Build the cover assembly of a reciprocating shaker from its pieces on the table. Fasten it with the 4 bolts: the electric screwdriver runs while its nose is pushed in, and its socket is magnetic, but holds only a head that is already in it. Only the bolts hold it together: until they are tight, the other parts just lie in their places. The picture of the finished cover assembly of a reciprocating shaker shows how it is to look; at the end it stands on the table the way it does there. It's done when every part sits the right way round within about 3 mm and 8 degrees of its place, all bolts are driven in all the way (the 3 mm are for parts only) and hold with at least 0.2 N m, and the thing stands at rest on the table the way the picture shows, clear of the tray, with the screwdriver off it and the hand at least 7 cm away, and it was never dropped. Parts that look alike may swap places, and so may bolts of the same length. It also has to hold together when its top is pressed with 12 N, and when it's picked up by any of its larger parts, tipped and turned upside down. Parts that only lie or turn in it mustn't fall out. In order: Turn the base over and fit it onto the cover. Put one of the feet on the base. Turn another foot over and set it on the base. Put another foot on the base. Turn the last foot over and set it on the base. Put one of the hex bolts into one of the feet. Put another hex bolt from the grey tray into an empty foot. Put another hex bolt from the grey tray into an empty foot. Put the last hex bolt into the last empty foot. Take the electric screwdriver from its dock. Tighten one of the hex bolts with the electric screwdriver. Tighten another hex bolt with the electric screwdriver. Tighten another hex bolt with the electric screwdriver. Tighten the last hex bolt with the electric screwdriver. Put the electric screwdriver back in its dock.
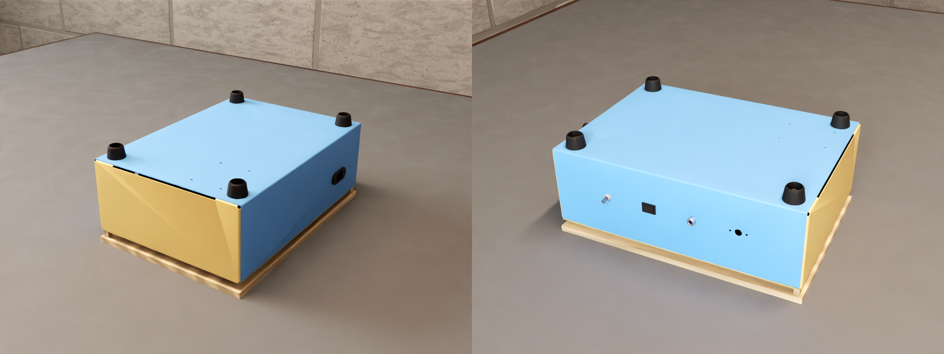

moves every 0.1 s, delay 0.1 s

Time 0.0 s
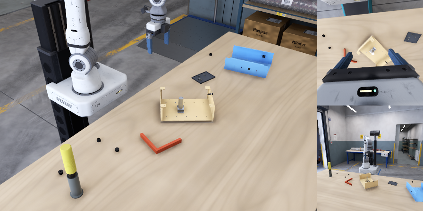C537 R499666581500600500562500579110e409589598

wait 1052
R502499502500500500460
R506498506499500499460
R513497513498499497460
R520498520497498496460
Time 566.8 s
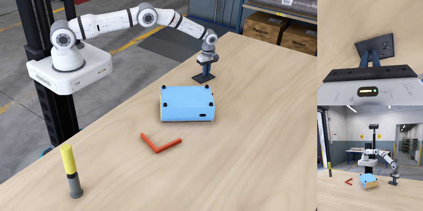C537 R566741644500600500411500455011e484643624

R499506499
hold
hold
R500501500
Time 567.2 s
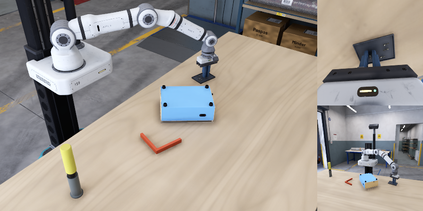C537 R566742644500600500411500455011e484644624

R500501500500499500489
hold
hold
hold
hold
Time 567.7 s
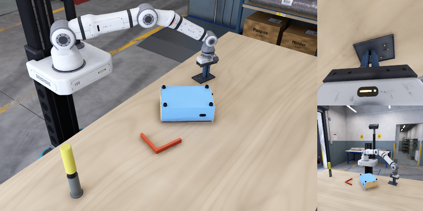C537 R566742644500600500411500454006e484644624

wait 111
R500500500
R500498500499500500500
R500493499498500499500
R500485497496501498500
R499478493493501497500
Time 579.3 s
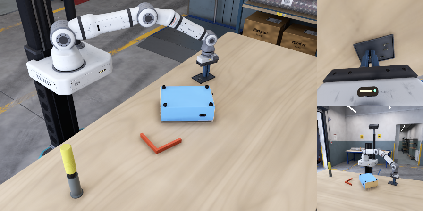C537 R566741644501600499411500455006e484643624

R499474489489500496500
R498472485485500495500
R496472480483501493500
R495474474483501492500
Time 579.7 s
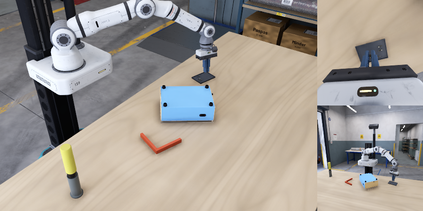C537 R565732640506599485411499455006e481633626

R496475471482501493500
R497477469482501493500
R497478469482501493500
R496479468482501492500
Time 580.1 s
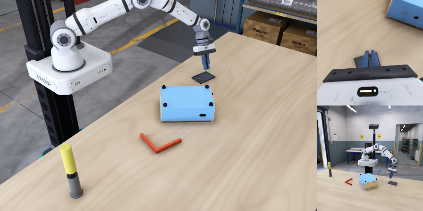C537 R564720627517590459410498457006e477622627

R497480467482501493500
R497483466482501493500
R496483466482501493500
R495484466482501492500
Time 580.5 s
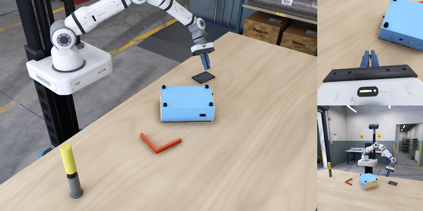C537 R562712613525574438409497459006e475616627

R497484467482501492500
R498486466482501493500
R497488467482501493500
R496491468482501493500
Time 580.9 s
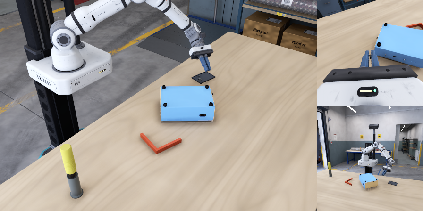C537 R561706599531554422408496461006e474615626

R496494468481500492500
R496499469482500493500
R496506474484501493500
R498511480487501494500
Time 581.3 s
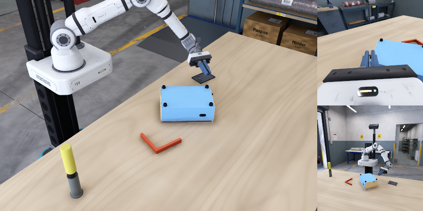C537 R560704587535529411407496462006e477619623

R499515486491500496500
R500515491494500498500
R499512496
R499508499
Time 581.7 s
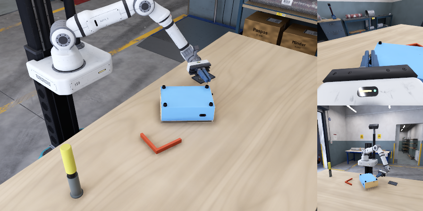C537 R559710581536516408407497463006e481628622

R499505500
R499503500
R499502500
hold
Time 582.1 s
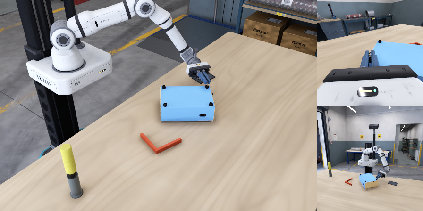C537 R559712581536516408407497463006e481630622

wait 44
R500500500
R499501499
R499502499
R499503499
R499504499
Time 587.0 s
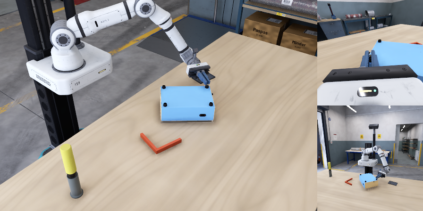C537 R559713581536516408407497463006e481630622

hold
hold
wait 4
R500502500
hold
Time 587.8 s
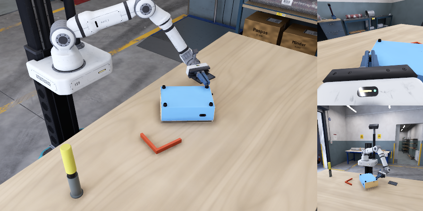C537 R559714581536516408407497463006e482631622

hold
hold
hold
hold
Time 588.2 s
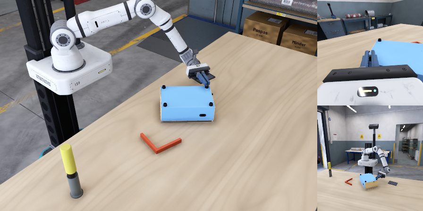C537 R559714581536516408407497463006e482631622

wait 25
R500499500500500500514
R500499500500500500505
hold
hold
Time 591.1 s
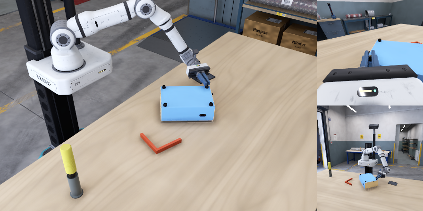C537 R559714581536516408407497463011e482631622

hold
R500499500
hold
hold
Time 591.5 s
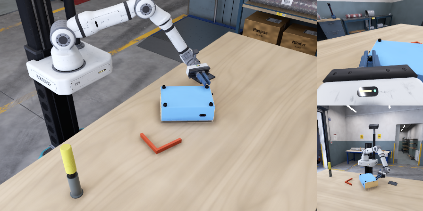C537 R559714581536516408407497463011e482631622

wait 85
R500499500
R500496500
R500491502501500500509
R500486505504499502500
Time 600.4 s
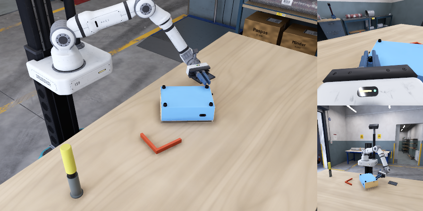C537 R559713581536516408407497463011e482631622

R500483510507499504500
R500484516510498506500
R499488522513497508500
R498493527515497509500
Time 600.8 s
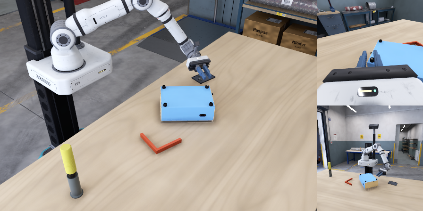C537 R559707586537528411408495461020e478622623

R498499531516496509500
R498505533517496510500
R499508534517496510500
R500510533516497510500
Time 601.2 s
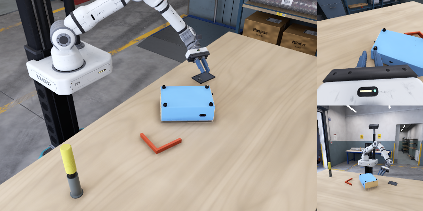C537 R558707597536549421411493455020e473612625

R500512533516497510500
R499513532517496510500
R498512532517496509500
R498514531517496509500
